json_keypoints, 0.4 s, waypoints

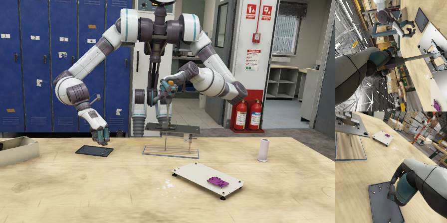R 668 -336 46, -6 11 -99, 85 52 0, 0, tips 24 46 133, 27 71 135, 9 55 93. L 684 -21 278, 92 1 -40, -6 99 -13, 0, tips 83 -119 97, 31 -43 93, 8 -42 74. Base. Camera 1966 -312 532, -95 20 -24, 19 98 6
{"right": {"points": [675.8, -349.2, 165.4, 659.6, -341.2, 46.4, 676.7, -330.8, 46.4], "thumb": [24.2, 45.6, 133.0], "index": [27.0, 71.0, 135.2], "middle": [8.8, 54.6, 92.6]}, "left": {"points": [574.3, -22.2, 325.7, 683.7, -11.3, 276.7, 685.0, -31.1, 279.3], "thumb": [83.1, -118.8, 97.5], "index": [30.7, -43.4, 92.6], "middle": [7.6, -42.1, 74.2]}, "base": [0.0, 0.0, 0.000]}

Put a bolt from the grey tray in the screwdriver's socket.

{"right": {"points": [676.4, -349.8, 164.9, 660.3, -341.8, 45.8, 677.3, -331.4, 45.9], "thumb": [23.8, 45.6, 133.2], "index": [26.9, 70.3, 135.0], "middle": [8.8, 54.6, 92.0]}, "left": {"points": [569.0, -21.3, 329.1, 677.8, -10.2, 278.8, 679.1, -30.0, 281.2], "thumb": [83.3, -118.1, 98.5], "index": [31.0, -45.4, 85.1], "middle": [7.5, -47.0, 69.8]}, "base": [0.1, 0.0, 0.000]}
